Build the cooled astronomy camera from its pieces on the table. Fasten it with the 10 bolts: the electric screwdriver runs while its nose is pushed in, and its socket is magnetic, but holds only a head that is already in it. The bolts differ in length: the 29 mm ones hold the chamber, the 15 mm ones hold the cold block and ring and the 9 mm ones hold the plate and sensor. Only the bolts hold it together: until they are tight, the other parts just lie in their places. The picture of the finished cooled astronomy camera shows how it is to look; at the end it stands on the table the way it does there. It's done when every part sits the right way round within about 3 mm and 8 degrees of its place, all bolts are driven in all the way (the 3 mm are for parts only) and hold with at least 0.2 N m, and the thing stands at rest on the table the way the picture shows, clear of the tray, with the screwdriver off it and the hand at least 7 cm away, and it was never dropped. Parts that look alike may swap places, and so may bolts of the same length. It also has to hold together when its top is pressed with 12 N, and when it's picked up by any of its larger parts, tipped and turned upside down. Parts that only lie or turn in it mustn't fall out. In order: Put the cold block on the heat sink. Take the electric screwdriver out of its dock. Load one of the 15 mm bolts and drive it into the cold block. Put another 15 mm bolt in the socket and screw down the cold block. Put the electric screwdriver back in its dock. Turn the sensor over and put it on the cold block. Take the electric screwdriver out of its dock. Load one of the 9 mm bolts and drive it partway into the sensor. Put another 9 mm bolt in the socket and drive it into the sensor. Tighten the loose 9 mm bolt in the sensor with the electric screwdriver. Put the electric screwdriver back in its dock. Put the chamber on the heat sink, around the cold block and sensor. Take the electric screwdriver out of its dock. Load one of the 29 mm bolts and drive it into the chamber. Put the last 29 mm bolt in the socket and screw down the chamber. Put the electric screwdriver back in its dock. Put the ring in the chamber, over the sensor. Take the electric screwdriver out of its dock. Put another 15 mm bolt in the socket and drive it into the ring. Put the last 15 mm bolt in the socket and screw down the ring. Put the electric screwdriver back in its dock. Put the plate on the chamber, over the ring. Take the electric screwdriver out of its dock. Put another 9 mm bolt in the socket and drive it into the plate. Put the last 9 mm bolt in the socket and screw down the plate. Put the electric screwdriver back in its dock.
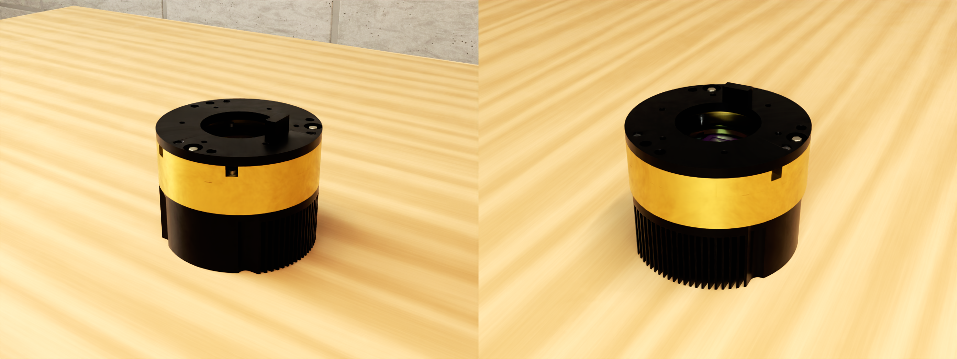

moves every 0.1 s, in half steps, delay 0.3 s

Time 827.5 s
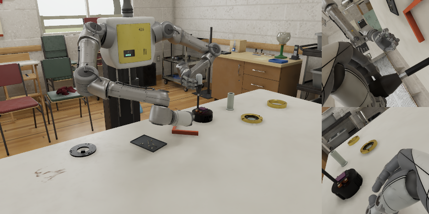C520 R524625546502543590599510492000t518539622i519562624m507547581r489544572e419572524 L548600596569513429572499570027t515472634i526429635m507429635r489429631e585572713

Lt496469489
Lt496469489
Lt496469489
Lt496469489
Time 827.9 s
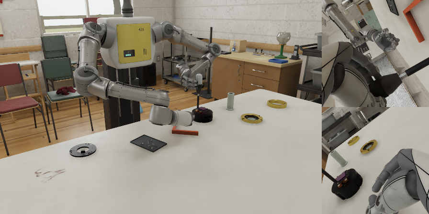C520 R524625546502543590599510492000t518539622i519562624m507547581r489544572e419572524 L548600596569513429572499570027t515472634i526429635m507429635r489429631e585572713

Lt496469489
Lt496469489
Lt496469489
Lt496469489
